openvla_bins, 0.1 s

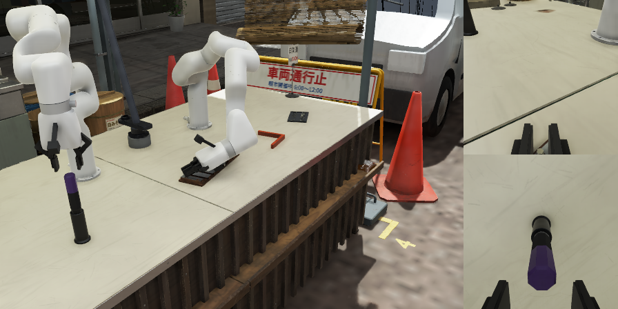R -455 20 1211, 3 91 41, -99 9 -11, 54. L -157 56 1622, -87 48 -15, -36 -37 86, 13. Camera 757, -3 -91 -41

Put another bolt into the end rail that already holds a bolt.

128 128 128 128 128 128 154 129 123 126 128 128 128 61
